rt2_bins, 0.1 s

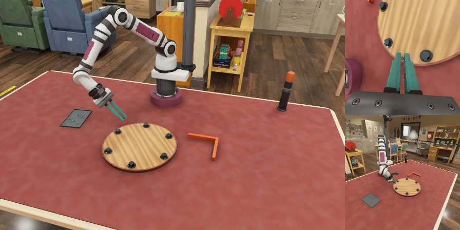R 326 -99 74, -13 61 -78, 69 -51 -51, 6. Camera 1225 368 724, -81 -22 -54, -27 96 1

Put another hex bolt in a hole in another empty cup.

0 129 139 128 119 131 139 255
